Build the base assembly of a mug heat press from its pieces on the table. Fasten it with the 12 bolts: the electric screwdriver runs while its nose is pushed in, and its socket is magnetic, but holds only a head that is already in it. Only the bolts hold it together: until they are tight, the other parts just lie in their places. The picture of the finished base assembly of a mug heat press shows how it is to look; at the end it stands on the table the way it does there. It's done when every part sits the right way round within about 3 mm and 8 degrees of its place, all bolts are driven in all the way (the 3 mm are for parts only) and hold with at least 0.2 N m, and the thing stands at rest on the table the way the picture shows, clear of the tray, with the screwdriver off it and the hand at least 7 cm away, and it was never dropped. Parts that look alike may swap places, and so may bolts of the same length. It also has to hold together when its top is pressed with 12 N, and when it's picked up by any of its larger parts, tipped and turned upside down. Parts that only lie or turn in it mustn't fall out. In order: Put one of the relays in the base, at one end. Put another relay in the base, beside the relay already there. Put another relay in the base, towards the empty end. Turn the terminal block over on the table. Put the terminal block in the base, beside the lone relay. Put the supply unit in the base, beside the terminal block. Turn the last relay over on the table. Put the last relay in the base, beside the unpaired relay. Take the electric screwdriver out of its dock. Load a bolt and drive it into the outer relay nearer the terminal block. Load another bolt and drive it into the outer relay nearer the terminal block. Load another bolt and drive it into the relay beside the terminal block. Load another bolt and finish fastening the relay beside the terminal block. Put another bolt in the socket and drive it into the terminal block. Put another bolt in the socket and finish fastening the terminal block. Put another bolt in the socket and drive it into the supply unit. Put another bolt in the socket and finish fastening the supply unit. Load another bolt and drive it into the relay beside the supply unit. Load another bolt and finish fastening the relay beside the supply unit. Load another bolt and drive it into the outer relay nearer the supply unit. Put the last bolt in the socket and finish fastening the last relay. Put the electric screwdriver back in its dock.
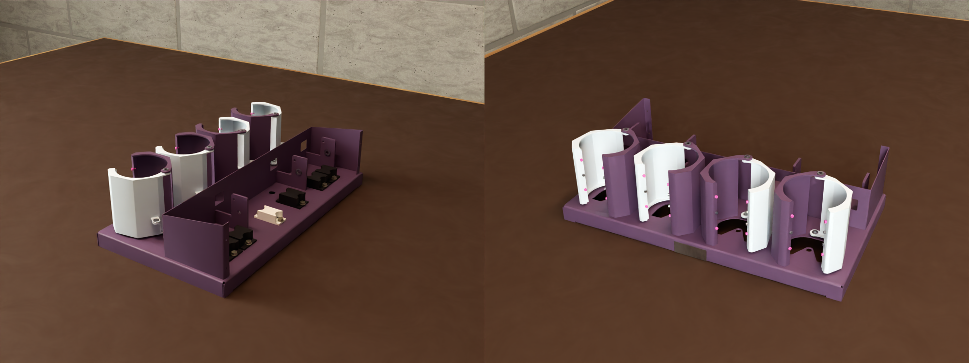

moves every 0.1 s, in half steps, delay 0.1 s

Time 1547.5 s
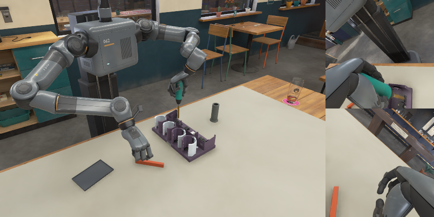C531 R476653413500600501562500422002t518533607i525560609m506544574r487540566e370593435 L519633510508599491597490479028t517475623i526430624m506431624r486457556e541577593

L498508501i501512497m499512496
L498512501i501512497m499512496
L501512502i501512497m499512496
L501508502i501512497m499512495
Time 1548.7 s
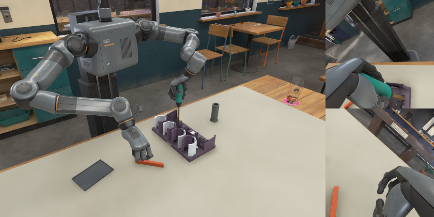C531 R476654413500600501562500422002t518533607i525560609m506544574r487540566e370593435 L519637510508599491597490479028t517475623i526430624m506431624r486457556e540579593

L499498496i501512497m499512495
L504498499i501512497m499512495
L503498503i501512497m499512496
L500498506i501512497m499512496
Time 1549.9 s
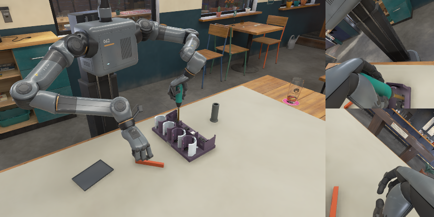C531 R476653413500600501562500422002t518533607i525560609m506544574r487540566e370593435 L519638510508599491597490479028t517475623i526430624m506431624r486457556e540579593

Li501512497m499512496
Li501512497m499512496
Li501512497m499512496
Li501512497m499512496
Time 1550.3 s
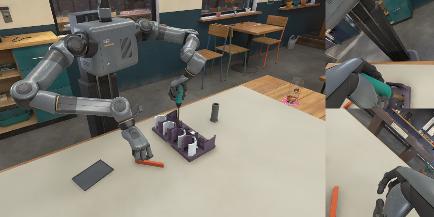C531 R476653413500600501562500422002t518533607i525560609m506544574r487540566e370593435 L519638510508599491597490479028t517474623i526430624m506431624r486457556e540579593

Li501512497m499512496
Li501512497m499512496
L498500501t504473491i501512497m499512496
L498502501i501512497m499512496
L499504503i501512497m499512496
L501508502t503473491i501512497m499512496
L500512500i501512497m499512496
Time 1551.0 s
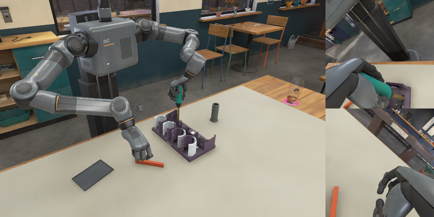C531 R476653413500600501562500422002t518533607i525560609m506544574r487540566e370593435 L519638510508599491597490479028t517475623i526430624m506431624r486457556e540579593

L500512500i501512497m499512496
L500510500i501512497m499512496
Li501512497m499512496
Li501512497m499512496
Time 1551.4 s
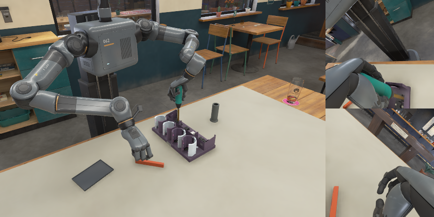C531 R476653413500600501562500422002t518533607i525560609m506544574r487540566e370593435 L519639510508599491597490479027t517475623i526430624m506431624r486457556e540580593

Li501512497m499512496
L502508499i501512497m499512496
Li501512497m499512496
L500508500i501512497m499512496
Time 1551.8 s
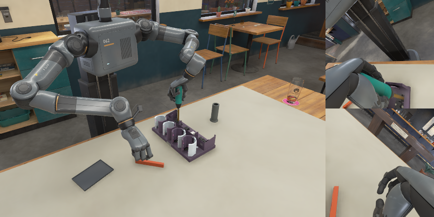C531 R476653413500600501562500422002t518533607i525560609m506544574r487540566e370593435 L519640510508599491597490479027t517475623i526430624m506431624r486457556e540580593

Li501512497m499512496
L501508502i501512497m499512496
Li501512497m499512496
Li501512497m499512496
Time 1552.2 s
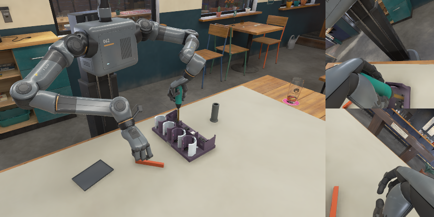C531 R476653413500600501562500422002t518533607i525560609m506544574r487540566e370593435 L519640510508599491597490479027t517475623i526430624m506431624r486457556e540580593

Li501512497m499512496
Li501512497m499512496
L500508500i501512497m499512496
L500510500i501512497m499512496
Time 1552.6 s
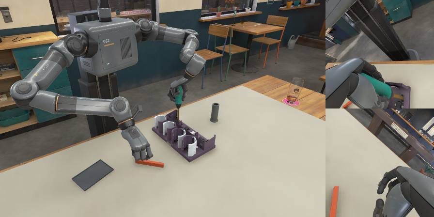C531 R476653413500600501562500422002t518533607i525560609m506544574r487540566e370593435 L519640510508599491597490479027t517475623i526430624m506431624r486457556e540580593

Li501512497m499512496
Lt502473491i501512497m499511496
Li501512497m499511496
Li501512497m499511496
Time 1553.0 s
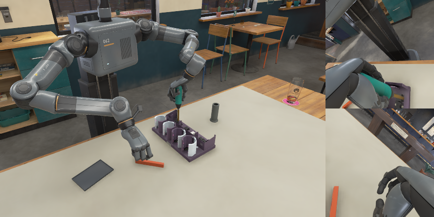C531 R476653413500600501562500422002t518533607i525560609m506544574r487540566e370593435 L519640510509599491597490479027t517475623i526430624m506431624r486457556e540580593

Li501512497m499512496
Lt503473491i501512497m499512496
Li501512497m499512496
L503510501i501512497m499512496
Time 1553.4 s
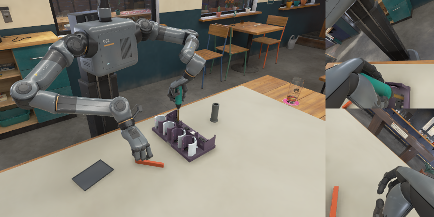C531 R476653413500600501562500422002t518533607i525560609m506544574r487540566e370593435 L519640510509599491597490479027t517475623i526430624m506431624r486457556e540580593

Li501512497m499512496
Li501512497m499512496
Li501512497m499512496
Li501512497m499512496
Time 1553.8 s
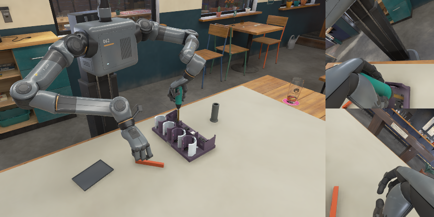C531 R476653413500600501562500422002t518533607i525560609m506544574r487540566e370593435 L519640510508599491597490479027t517475623i526430624m506431624r486457556e540580593

Li501512497m499511496
Lt498473491i501513497m499510496
Li501513497m499511496
L501510502t501474491i501513497m499512496
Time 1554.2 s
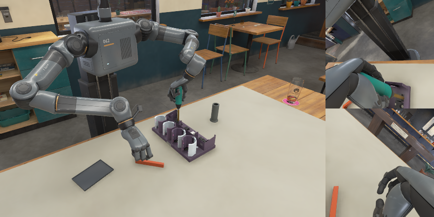C531 R476653413500600501562500422002t518533607i525560609m506544574r487540566e370593435 L519640510508599491597490480028t518474623i526430624m506431624r486457556e540580593

Li501512497m499512496
Li501512497m499512496
L500508500i501512497m499512496
L500506500i501512498m499512496
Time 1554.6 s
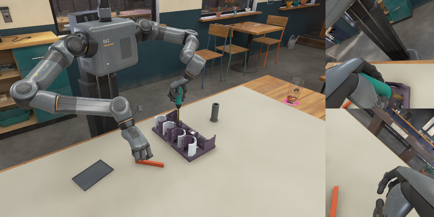C531 R476653413500600501562500422002t518533607i525560609m506544574r487540566e370593435 L519640510509599491597490480028t517475623i526430624m506431624r486457556e540580593

L501502502i501512498m499512496
L500496500500500500500i501512497m499512496
L500490500i501512497m499512496
L500484500i501512497m499512496
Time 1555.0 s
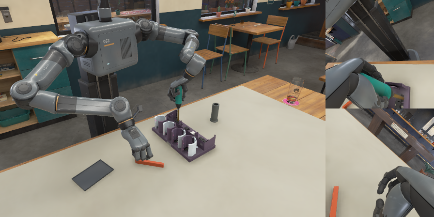C531 R476653413500600501562500422002t518533607i525560609m506544574r487540566e370593435 L519640510509599491597490480028t517475623i526430624m506431624r486457556e540580593

L500476500i501512497m499512496
L500466500t503473491i501512497m499512496
L499472503i501512497m499512496
L500480500i501512497m499512496
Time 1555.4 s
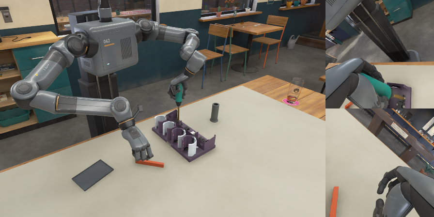C531 R476653413500600501562500422002t518533607i525560609m506544574r487540566e370593435 L519635510509599491597490480028t516475623i526430624m506431624r486457556e540578593

L500488500i501512497m499512496
L500494500i501512497m499512496
Li501512497m499512496
Li501512497m499512496
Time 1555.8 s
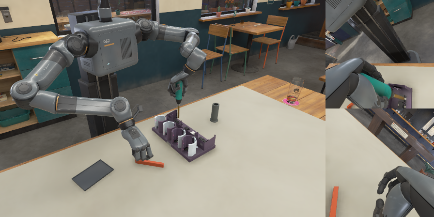C531 R476653413500600501562500422002t518533607i525560609m506544574r487540566e370593435 L519633510508599491597490480028t516475623i526430624m506431624r486457556e540577593

Li501512497m499512496
Li501512497m499512496
Li501512497m499512496
Li501512497m499512496
Li501512497m499512496
Li501512497m499512496
Li501512497m499512496
Li501512497m499512496
Li501512497m499512496
Li501512497m499512496
Lt504473491i501512497m499512496
Li501512497m499512496
Li501512497m499512496
Li501512497m499512496
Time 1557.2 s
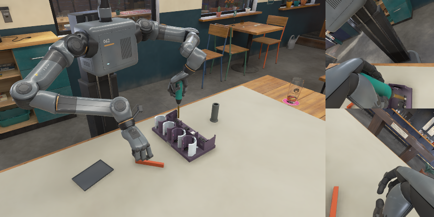C531 R476653413500600501562500422002t518533607i525560609m506544574r487540566e370593435 L519633510509599491597490480028t517475623i526430624m506431624r486457556e540577593

Li501512497m499512496
Li501512497m499512496
Li501512497m499512496
Lt503473491i501512497m499512496
Li501512497m499512496
Li501512497m499512496
Li501512497m499512496
Li501512497m499512496
Li501512497m499512496
Li501512497m499512496
Li501512497m499512496
Li501512497m499512496
Li501512497m499512496
Li501512497m499512496
Li501512497m499512496
Li501512497m499512496
Li501512497m499512496
Li501512497m499512496
Li501512497m499512496
Li501512497m499512496
Li501512497m499512496
Li501512497m499512496
Li501512497m499512496
Li501512497m499512496
Li501512497m499512496
Li501512497m499512496
Li501512497m499512496
Li501512497m499512496
Li501512497m499512496
Li501512497m499512496
Li501512497m499512496
Li501512497m499512496
Li501512497m499512496
Li501512497m499512496
Li501512497m499512496
Li501512497m499512496
Li501512497m499512496
Li501512497m499512496
Li501512497m499512496
Lt502473491i501512497m499512496
Li501512497m499512496
Li501512497m499512496
Lt503473491i501512497m499512495
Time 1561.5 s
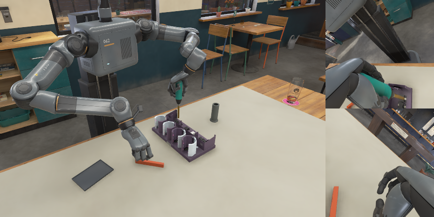C531 R476653413500600501562500422002t518533607i525560609m506544574r487540566e370593435 L519633510509599491597490480028t517475623i526430624m506431624r486457556e540577593

Li501512497m499512495
Li501512497m499512495
Li501512497m499512496
Li501512497m499512496
Li501512497m499512496
Li501512497m499512496
Li501512497m499512496
Li501512497m499512496
Li501512497m499512496
Li501512497m499512496
Li501512497m499512496
Li501512497m499512496
Li501512497m499512496
Li501512497m499512496
Li501512497m499512496
Li501512497m499512496
Li501512497m499512496
Lt504473491i501512497m499512496
L500496500i501512497m499512495
L505488502i501512497m499512496
L514478504i501512497m499512496e503482501
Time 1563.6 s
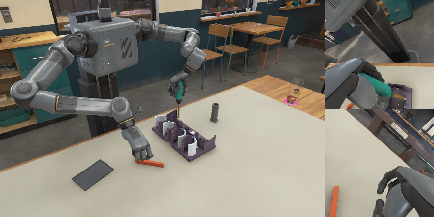C531 R476653413500600501562500422002t518533607i525560609m506544574r487540566e370593435 L520632510508599491597490480028t517475623i526430624m506431624r486457556e540577594

L531464504500502500500t503473491i501512497m499512496
L549452508i501512497m499512496
L568446512500504500500i501512497m499512496
L586446517i501512497m499512496
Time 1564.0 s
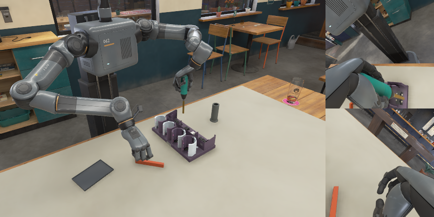C531 R476653413500600501562500422002t518533607i525560609m506544574r487540566e370593435 L528624512508599491597490478028t517475623i526430624m506431624r486457556e541573594

L597450517502504499500i501512497m499512496
L601458518502506499500i501512497m499512496
L601466518i501512497m499512496e505482483
L604472519500504500500i501512497m499512496e505470479
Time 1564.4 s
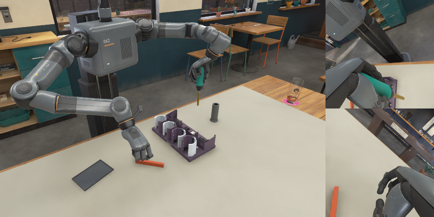C531 R476653413500600501562500422002t518533607i525560609m506544574r487540566e370593435 L549615515508599491596490475028t517475623i526430624m506431624r486457556e542569593

L595480518502504499500i501512497m499512496e506462475
L583490513501504497500i501512497m499512496e507468470
L560498509i501512497m499512496e504480475
L540500505501502497500i501512497m499512495e502482482
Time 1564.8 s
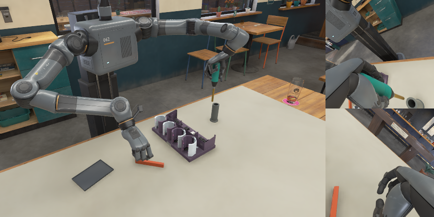C531 R476654413500600501562500422002t518533607i525560609m506544574r487540566e370592435 L570612519507599491596491472028t517475623i526430624m506431624r486457556e543562587

Re499504498 L520500504i501512497m499512495
Li501512497m499512496e501494497
Re499506496 Li501512497m499512496
Li501512497m499512496e501492502
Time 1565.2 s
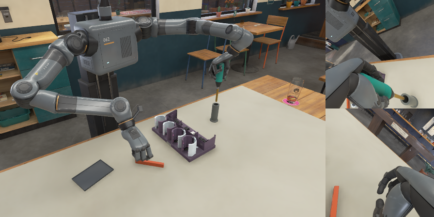C531 R476653413500600501562500422002t518533607i525560609m506544574r487540566e370592435 L573612519508599491595490472028t517475623i526430624m506431624r486457556e543561585

Re499506498 Li501512497m499512496
Li501512497m499512496e500492500
L499500503i501512497m499512496
Lt502473491i501512497m499512495
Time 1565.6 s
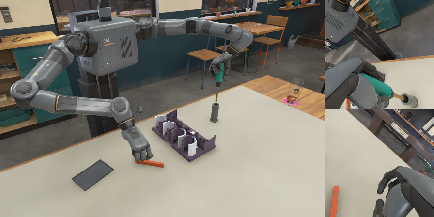C531 R476653413500600501562500422002t518533607i525560609m506544574r487540566e370592435 L573612519508599491595490472028t517475623i526430624m506431624r486457556e543561585

Li501512497m499512495
Li501512497m499512495
Li501512497m499512496
Lt503473491i501512497m499512496
Li501512497m499512496
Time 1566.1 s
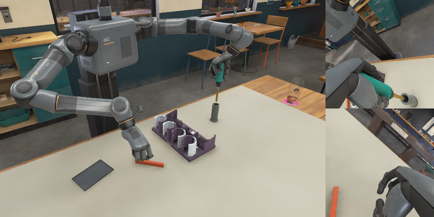C531 R476653413500600501562500422002t518533607i525560609m506544574r487540566e370592435 L573612519508599491595490472028t517475623i526430624m506431624r486457556e543560585

Li501512497m499512495
Li501512497m499512495
Li501512497m499512496
Li501512497m499512496
Li501512497m499512496
Li501512497m499512496
Li501512497m499512496
Li501512497m499512495
Li501512497m499512495
Li501512497m499512495
Li501512497m499512496
Li501512497m499512496
Li501512497m499512496
Li501512497m499512496
Li501512497m499512496
Li501512497m499512496
Li501512497m499512496
Li501512497m499512495
Li501512497m499512495
Li501512497m499512496
Li501512497m499512496
Li501512497m499512496
Li501512497m499512496
Li501512497m499512496
Li501512497m499512496
Li501512497m499512496
Li501512497m499512496
L498500501i501512497m499512495
L498506501i501512497m499512495
L499514503i501512497m499512496
L499520503i501512497m499512496
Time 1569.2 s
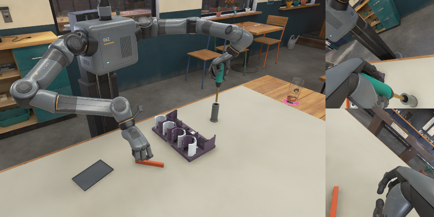C531 R476653413500600501562500422002t518533607i525560609m506544574r487540566e370592435 L573613519508599491595490472028t517475623i526430624m506431624r486457556e543561585

L497530503i501512497m499512496
L496540501i501512497m499512496
L498548501i501512497m499512496
L498550501i501512497m499512496
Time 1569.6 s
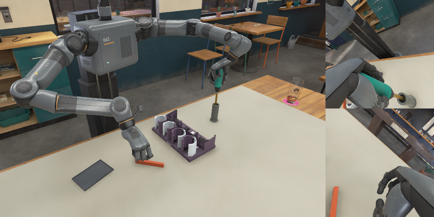C531 R476653413500600501562500422002t518533607i525560609m506544574r487540566e370592435 L572621520508599491595490472028t517475623i526430624m506431624r486457556e543563586

L498550501i501512497m499512496
L498548501i501512497m499512496
L499544498i501512497m499512495
L500538500i501512497m499512495
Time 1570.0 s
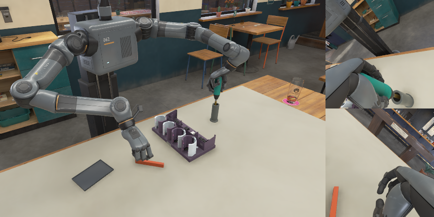C531 R476653413500600501562500422002t518533607i525560609m506544574r487540566e370592435 L572633520508599491595490472028t517475623i526430624m506431624r486457556e543568585

L500528500i501512497m499512496e499506496
L498518501i501512497m499512496
L498510501t504473491i501512497m499512496
L499506503i501512497m499512496
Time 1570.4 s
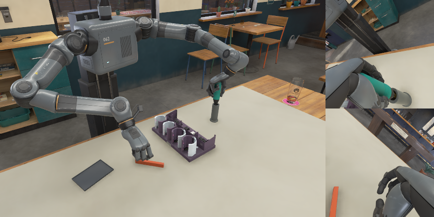C531 R476653413500600501562500422002t518533607i525560609m506544574r487540566e370592435 L572639520508599491595490472028t517475623i526430624m506431624r486457556e543571583

Li501512497m499512496
L500498500t503473491i501512497m499512496
Li501512497m499512496
Li501512497m499512496
Li501512497m499512496
L498498501i501512497m499512496
L498502501i501512497m499512496
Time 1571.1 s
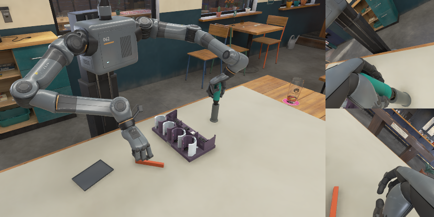C531 R476654413500600501562500422002t518533607i525560609m506544574r487540566e370592435 L572640520508599491595490472028t518475623i526430624m506431624r486457556e543571583

L500504500i501512497m499512495
L500506500i501512497m499512495
L498506501i501512497m499512496
L498508501i501512497m499512496
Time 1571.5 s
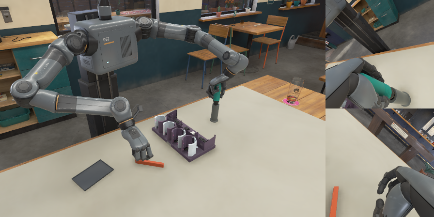C531 R476653413500600501562500422002t518533607i525560609m506544574r487540566e370592435 L573641520508599491595490472028t518475623i526430624m506431624r486457556e542572583

L498508501i501512497m499512496
L498494501i501512497m499512496
Li501512497m499511496
Lt502473491i501512497m499512496
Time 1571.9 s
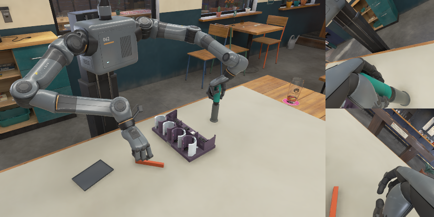C531 R476654413500600501562500422002t518533607i525560609m506544574r487540566e370592435 L573642520508599491595490472028t517475623i526430624m506431624r486457556e542573583

Li501512497m499512496
Li501512497m499512496
Li501512497m499512495
L498498501t502479494i500509498m499509497
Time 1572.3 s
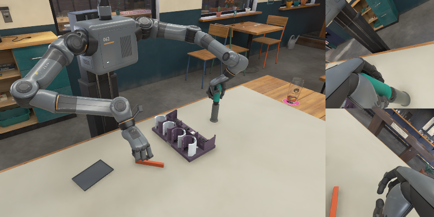C531 R476653413500600501562500422002t518533607i525560609m506544574r487540566e370592435 L573642520508599491595490472028t517475623i526430624m506431624r486457556e542572583

Lt501493498i500503499m500503499
Lt500501500i500499500m500499500
Lt500501500i500499500m500499500
Lt500501500i500498500m500498500
Lt500501500i500497500m500498500
Lt500506500i501494500m500494500r500501502
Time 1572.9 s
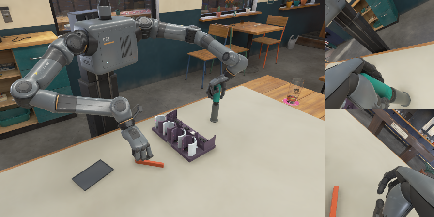C531 R476653413500600501562500422002t518533607i525560609m506544574r487540566e370592435 L572642520508599491595490472033t517478624i526428624m506429624r486457556e542572583

Lt500509500i501494500m500493500r500501505
Lt500506500i500497500m500495500r500503506
Li500499500r500502506
Lt500501500i500498500m500498500r500501505
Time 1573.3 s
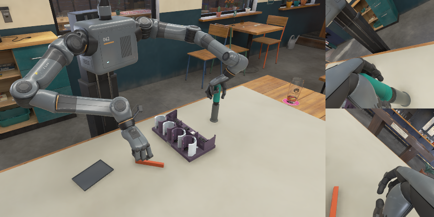C531 R476653413500600501562500422002t518533607i525560609m506544574r487540566e370592435 L572642520508599491595490472046t517485624i526422624m506422624r487460562e542572583

Lt500505500i501494500m500494500r500500504
Lt500505500
hold
hold
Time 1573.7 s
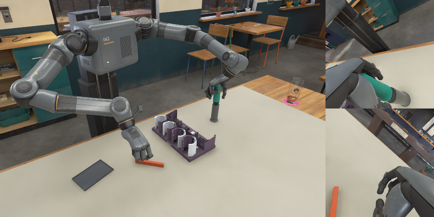C531 R476653413500600501562500422002t518533607i525560609m506544574r487540566e370592435 L572642520508599491595490472056t517489624i527417624m506416624r487460566e542572583

hold
Lt500502500i500498500m500498500
Lt500505500i500495500m500496500
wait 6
L500498500
L500494500
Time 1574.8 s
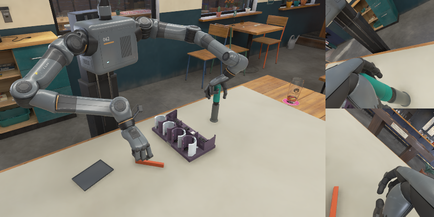C531 R476653413500600501562500422002t518533607i525560609m506544574r487540566e370592435 L572642520508599491595490472066t517494624i527412624m506412624r487460566e542572583

L500488500
L500476500
L499462503
L499448503
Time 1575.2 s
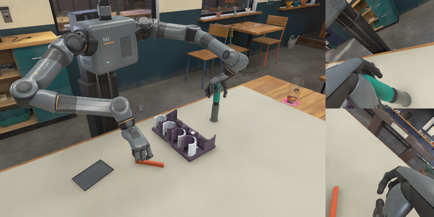C531 R476653413500600501562500422002t518533607i525560609m506544574r487540566e370592435 L572639520508599491595490472066t517494624i527412624m506412624r487460566e543571583

L500438500
L499432498
L500432500
L502440499
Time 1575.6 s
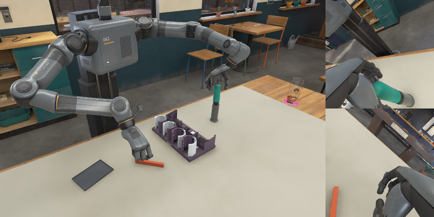C531 R476653413500600501562500422002t518533607i525560609m506544574r487540566e370592435 L572624520508599491595490472066t517494624i527412624m506412624r487460566e543565586

L502450499e502476499
L500464500
L500476500
L501488502
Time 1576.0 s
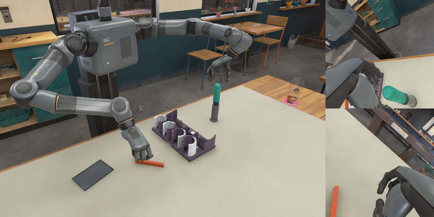C531 R476654413500600501562500422002t518533607i525560609m506544574r487540566e370592435 L572615520508599491595490472066t517494624i527412624m506412624r487460566e543562586

hold
hold
hold
hold
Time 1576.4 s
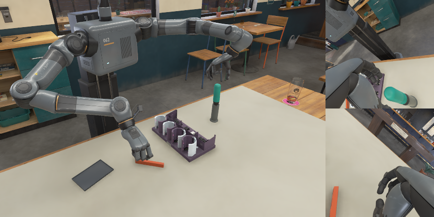C531 R476653413500600501562500422002t518533607i525560609m506544574r487540566e370592435 L572614520508599491595490472066t517494624i527412624m506412624r487460566e543561586

hold
hold
hold
hold
